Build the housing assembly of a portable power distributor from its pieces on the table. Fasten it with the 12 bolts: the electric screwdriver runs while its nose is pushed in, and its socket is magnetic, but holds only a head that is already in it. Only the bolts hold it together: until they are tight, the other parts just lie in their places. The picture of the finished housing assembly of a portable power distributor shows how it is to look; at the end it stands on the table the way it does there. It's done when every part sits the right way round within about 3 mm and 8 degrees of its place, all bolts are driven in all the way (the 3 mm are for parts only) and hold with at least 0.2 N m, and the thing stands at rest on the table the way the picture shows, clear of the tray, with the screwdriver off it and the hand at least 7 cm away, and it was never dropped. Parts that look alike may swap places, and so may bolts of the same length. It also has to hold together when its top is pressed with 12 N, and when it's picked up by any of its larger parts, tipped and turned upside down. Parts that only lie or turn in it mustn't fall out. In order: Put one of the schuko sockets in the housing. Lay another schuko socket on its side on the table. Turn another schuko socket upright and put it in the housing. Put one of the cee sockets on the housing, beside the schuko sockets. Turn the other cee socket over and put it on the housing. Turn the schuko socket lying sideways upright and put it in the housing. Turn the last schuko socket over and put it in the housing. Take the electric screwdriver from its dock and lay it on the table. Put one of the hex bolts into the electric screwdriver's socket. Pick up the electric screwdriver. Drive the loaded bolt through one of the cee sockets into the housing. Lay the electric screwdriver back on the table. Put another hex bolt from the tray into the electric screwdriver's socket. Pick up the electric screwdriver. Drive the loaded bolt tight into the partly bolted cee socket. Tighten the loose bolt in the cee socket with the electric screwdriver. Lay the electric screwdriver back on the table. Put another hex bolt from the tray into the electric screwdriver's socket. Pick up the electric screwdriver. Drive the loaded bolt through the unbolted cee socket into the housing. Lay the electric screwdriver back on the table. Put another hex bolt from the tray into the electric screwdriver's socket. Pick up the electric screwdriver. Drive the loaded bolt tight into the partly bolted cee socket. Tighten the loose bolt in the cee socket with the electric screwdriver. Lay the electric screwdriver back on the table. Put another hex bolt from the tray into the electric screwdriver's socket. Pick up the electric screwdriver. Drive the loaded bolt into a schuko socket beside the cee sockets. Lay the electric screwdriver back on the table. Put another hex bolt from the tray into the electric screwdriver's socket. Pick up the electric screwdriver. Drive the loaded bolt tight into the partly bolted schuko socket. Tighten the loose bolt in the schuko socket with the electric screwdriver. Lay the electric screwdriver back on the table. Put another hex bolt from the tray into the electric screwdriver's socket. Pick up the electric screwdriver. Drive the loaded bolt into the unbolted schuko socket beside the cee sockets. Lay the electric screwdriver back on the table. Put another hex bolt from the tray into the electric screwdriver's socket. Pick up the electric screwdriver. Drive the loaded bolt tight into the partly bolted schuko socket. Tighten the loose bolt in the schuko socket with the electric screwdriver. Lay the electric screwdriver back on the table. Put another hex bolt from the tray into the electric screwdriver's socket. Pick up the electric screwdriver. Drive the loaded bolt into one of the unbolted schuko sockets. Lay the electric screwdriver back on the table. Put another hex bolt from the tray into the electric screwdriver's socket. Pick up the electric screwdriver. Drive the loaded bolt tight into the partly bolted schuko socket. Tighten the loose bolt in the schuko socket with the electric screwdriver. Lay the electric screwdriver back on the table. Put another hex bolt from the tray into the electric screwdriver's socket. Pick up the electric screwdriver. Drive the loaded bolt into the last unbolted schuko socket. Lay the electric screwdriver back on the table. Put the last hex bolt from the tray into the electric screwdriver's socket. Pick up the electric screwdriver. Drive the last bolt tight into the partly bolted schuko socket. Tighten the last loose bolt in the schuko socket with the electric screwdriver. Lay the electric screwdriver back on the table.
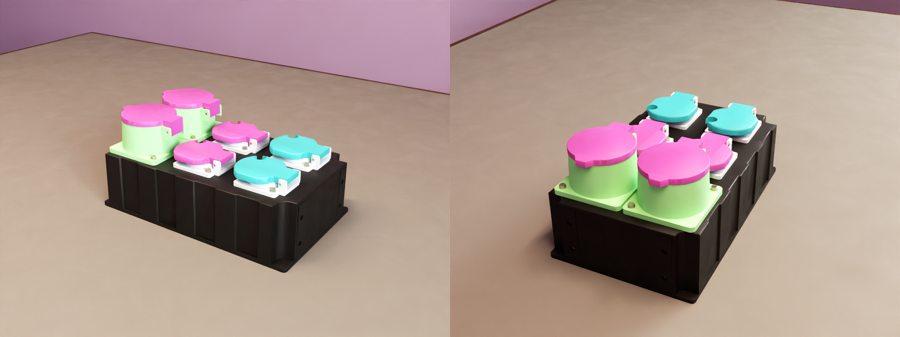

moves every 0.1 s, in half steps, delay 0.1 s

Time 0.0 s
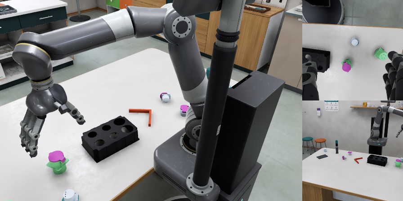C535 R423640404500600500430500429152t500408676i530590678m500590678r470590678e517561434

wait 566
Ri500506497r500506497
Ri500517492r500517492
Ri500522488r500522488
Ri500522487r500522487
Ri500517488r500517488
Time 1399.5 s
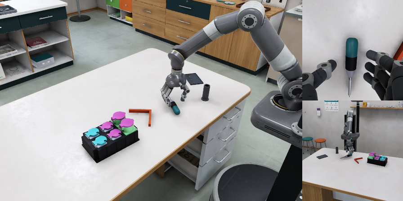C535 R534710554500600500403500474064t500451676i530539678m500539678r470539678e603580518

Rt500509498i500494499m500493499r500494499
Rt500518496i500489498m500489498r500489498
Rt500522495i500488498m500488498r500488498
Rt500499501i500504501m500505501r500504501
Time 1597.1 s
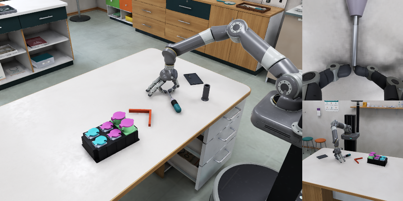C535 R527729600497600494403496476005t500485658i530624657m500513660r470624657e614617579

hold
Rt500499501
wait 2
Rt500498501
Rt500498502
hold
Rt500503501m500495500
Rt500504501
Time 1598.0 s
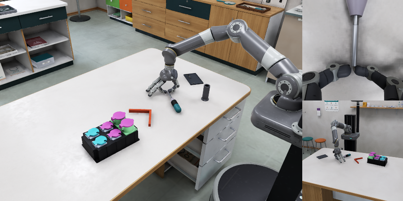C535 R527729600497600495403496476005t500485657i530624657m500513660r470624657e614617578

Rm500495500
Rt500504501m500496500
hold
Rt500501499i500499501m500495497r500499501
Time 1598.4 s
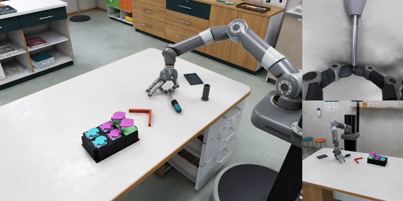C535 R527729600497600495403496476000t500489658i530624657m500509660r470624657e614617578

Rt500506496i500497503m500488493r500494505
Rt500510493i500494505m500482488r500493506
Rt500510494i500492506m500483489r500492506
R501498498i500492506r500492506
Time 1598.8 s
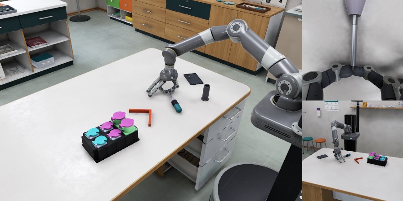C535 R527729601497600494403496476000t500489657i530622659m500506659r470620661e614617579

R501494498i500492506r500492506
R501486498i500492505r500492505
R501482498t500511494i500492505r500492505
R500488500i500492505r500492505
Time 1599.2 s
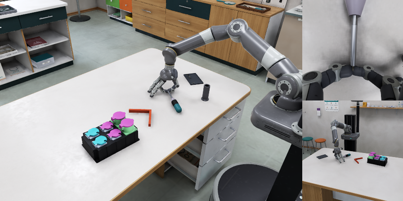C535 R527728600497600494403496476000t500489657i530612666m500506659r470611667e614616578

Ri500493504m500482489r500492505
Ri500493504r500492505
Rt500510494i500493504r500494503
hold
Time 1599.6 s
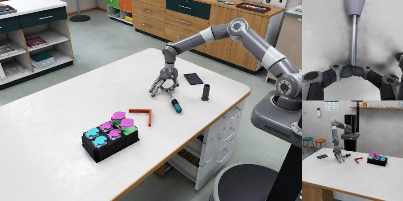C535 R527726600497600494403496476000t500491657i530603672m500504659r470602673e615615578

Ri500494503
Rt500509495i500499501m500486491r500501500
Rt500502498i500512494m500495496r500508496
Rt500495500i500522487m500506500r500518489
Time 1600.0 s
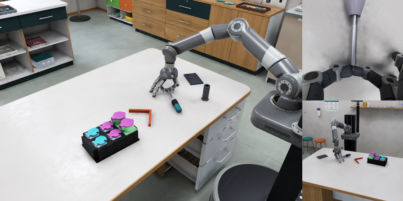C535 R527726600497600494403495476000t500491657i530598675m500504659r470601674e615615578

Rt500492501i500520487m500510501r500517488
Ri500515489
Rt500495501i500509492m500508501r500505496
Rm500503500r500506495
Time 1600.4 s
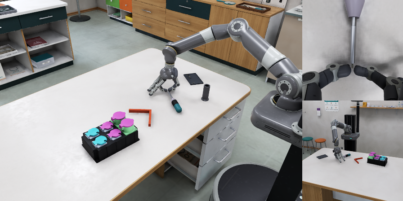C535 R527726600497600494403496476008t500483658i530623659m500514660r470615665e615615578

Rt500499500i500502498m500501500
R500494500i500503497r500505496
R500482500i500503497r500505496
R500480500i500505496
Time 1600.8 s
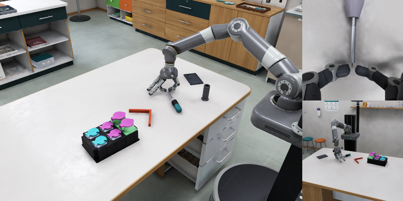C535 R527725600497600494403496476010t500483658i530621661m500516660r470619662e615615578

R500488500r500504496
Ri500505496r500503497
Ri500504497
Ri500502498
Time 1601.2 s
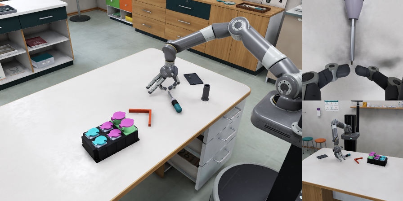C535 R527723600497600494403496476010t500482658i530624658m500516660r470624657e615614577

hold
hold
hold
hold
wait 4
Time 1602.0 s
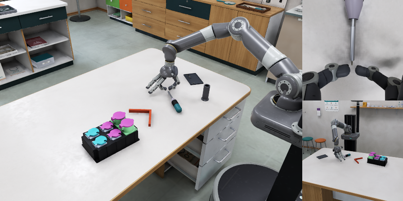C535 R527723600497600494403496476010t500482658i530623659m500516660r470625657e615614577

hold
hold
hold
hold
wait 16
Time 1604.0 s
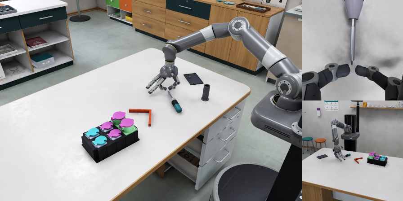C535 R527723600497600494403496476010t500482658i530623659m500516660r470625657e615614577

hold
hold
hold
hold
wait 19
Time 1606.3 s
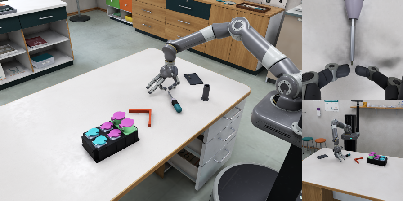C535 R527723600497600494403496476010t500482658i530623659m500516660r470625657e615614577

hold
hold
hold
hold
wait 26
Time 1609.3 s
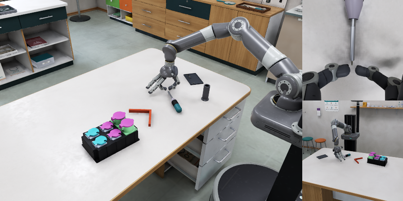C535 R527723600497600494403496476010t500482658i530623659m500516660r470625657e615614577

hold
R500498500t500501500i500502498m500499500
R500490500t500503499i500500499m500495498r500497503
R500484500t500506497i500497503m500490495r500493506e506498502
R500484500t500508496i500494505m500487493r500493506
Rt500499501i500502498m500503502r500502498
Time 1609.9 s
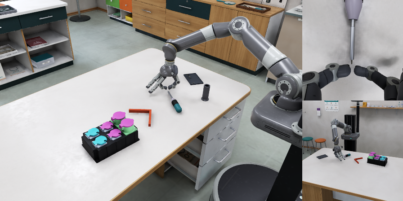C535 R527721600497600494403496476003t500485657i530620662m500511658r470622659e616613578

R500504500i500506494m500506504
R500512500t500497502
R501514498500498500500
R501512498r500501499
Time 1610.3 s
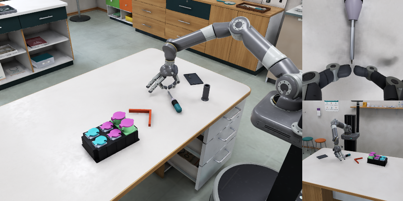C535 R527721600497600494403496476004t500485657i530622658m500512659r470623658e616614578

hold
R500502500
hold
hold
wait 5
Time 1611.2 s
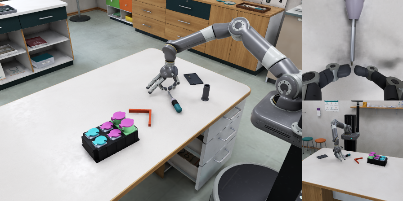C535 R527723600497600494403496475005t500484658i530624657m500513660r470624657e615614578

hold
hold
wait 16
R500496500500504500500
R502490501500510500500
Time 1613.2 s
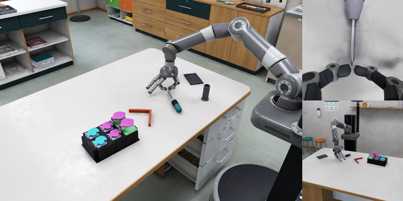C535 R527723600497600494403496475005t500484658i530624657m500513660r470624657e615614578

R502486501500520500500
R502484501500534500500
R502486501500550500500
R503490503500564500500
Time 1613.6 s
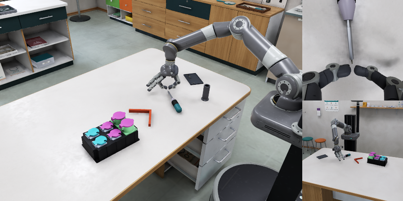C535 R527720600496600495400496496005t500484658i530624657m500513660r470624657e616610576

R506496502500570500500
R504498501500574500500e501484490
R502500501500576500500
R502500504500574500500
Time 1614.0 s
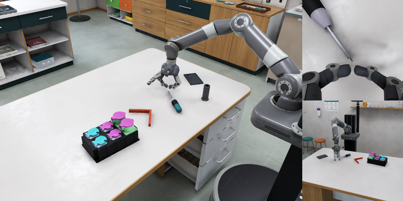C535 R528719601494600498409496542005t500484658i530624657m500513660r470624657e616607575

R503502503500570500500
R502506501500564500500
R502510501500550500500
R502514501502534501500
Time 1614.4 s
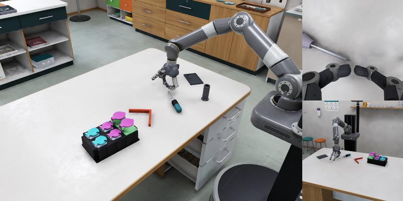C535 R528720602494600501448496585005t500484658i530624657m500513660r470624657e614604570

R501514498500518500500
R501510498500508500500
hold
hold
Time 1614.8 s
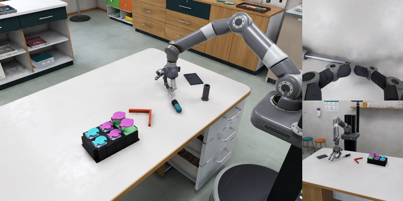C535 R528723602494600502460496592005t500484658i530624657m500513660r470624657e613605570

hold
hold
hold
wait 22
R500494500500496500500e506502505
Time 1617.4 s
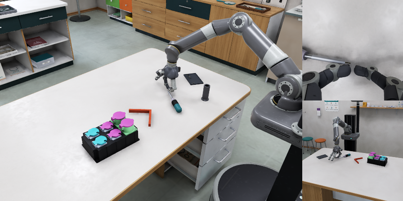C535 R528723602494600502460496591005t500484658i530624657m500513660r470624657e613605570

R500488500500488500500
R503486500500472500500
R503486497500456500500
R505490497500442500500
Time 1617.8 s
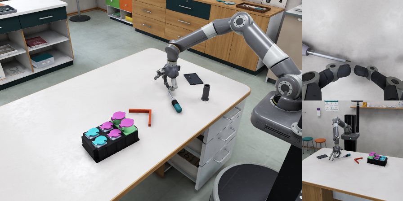C535 R529720601494600501446496584005t500484658i530624657m500513660r470624657e615604571

R505496497500432500500
R505502494500428500500
R505506494500430500500
R505510497500444500500e509516518
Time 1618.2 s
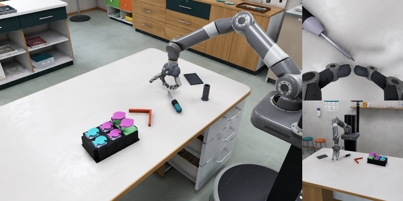C535 R530720600494600498411495546006t500484658i530624657m500513660r470624657e618606574

R504512498500460500500
R501514498500476500500
R500510497500490500500
hold
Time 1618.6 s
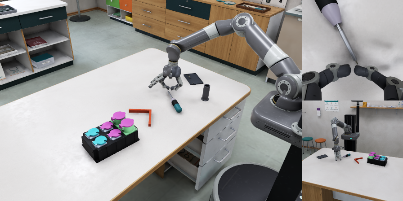C535 R530723600494600497402495520006t500484658i530624657m500513660r470624657e619608577

R500502500
hold
hold
hold
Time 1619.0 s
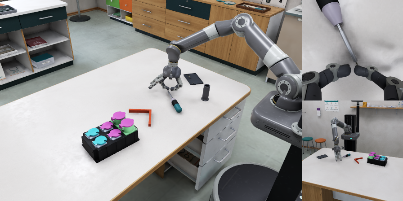C535 R530723600494600497402495520006t500484658i530624657m500513660r470624657e618609577

hold
hold
hold
hold
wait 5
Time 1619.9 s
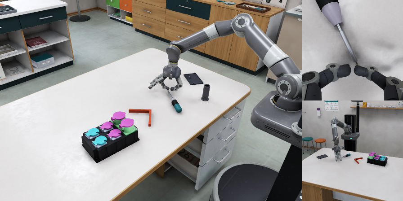C535 R530723600494600497402495520006t500484658i530624657m500513660r470624657e618609577

hold
hold
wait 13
R498504499500498500500
R494510495500496500500
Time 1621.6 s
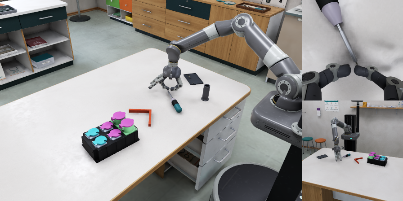C535 R530723600494600497402495520006t500484658i530624657m500513660r470624657e618609577

R491516492500494500500
R492520491
R495520496501498498500
R498518499
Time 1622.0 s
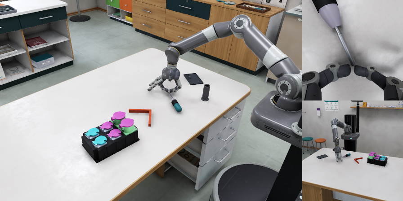C535 R529727598495600496402495517006t500484658i530624657m500513660r470624657e616611577

R500514500m500501501
R501510498
hold
hold
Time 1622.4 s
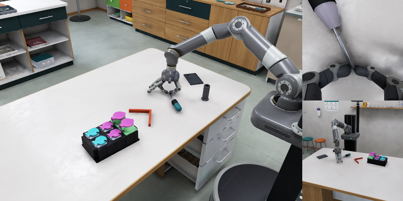C535 R529729598495600497402496517006t500485657i530624657m500514660r470624657e615612577

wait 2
Rt500499501
hold
Rt500499502
hold
Rt500501500i500500501m500496498
Rt500505497i500497503m500489494r500494505
Rt500510495i500493506m500483490r500493506
Rt500510494i500493506m500485491r500492506
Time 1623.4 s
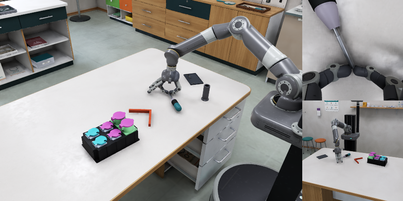C535 R529729598495600497402496517002t500486656i530623658m500510658r470622659e615612577

Rt500510495i500492506m500485492r500492506
Rt500508497i500492506m500489495r500492506
Rt500506498i500492506m500492497
R500502500t500503499i500492505m500496498r500492505
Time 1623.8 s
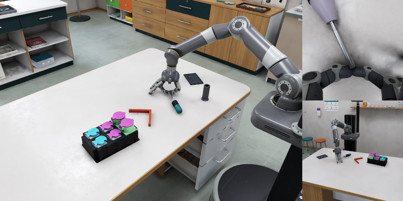C535 R528729598495600497402495517000t500490656i530613666m500506658r470615665e615612577

Rt500501500i500493505m500499500r500492505
R501500498t500499500i500496502m500501501r500494504
R503494497i500500499r500498502
R503488497t500502499i500503498m500499500r500501500
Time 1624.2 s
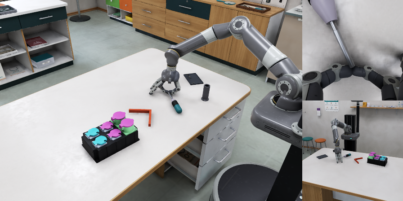C535 R528728598494600497402495517000t500489656i530609668m500507658r470612667e616612577

R501484498i500505497r500502499
R500488500t500502500m500497499r500502498
Ri500502499r500502498
R500500500498500499500
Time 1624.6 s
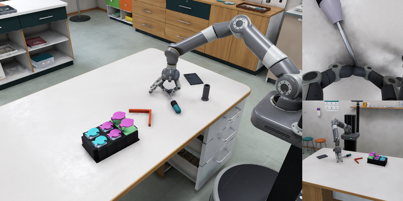C535 R529726598495600497402496517000t500489657i530614665m500507659r470613666e616611576

R500500500t500502499
Ri500500499
Ri500501499
Ri500501499
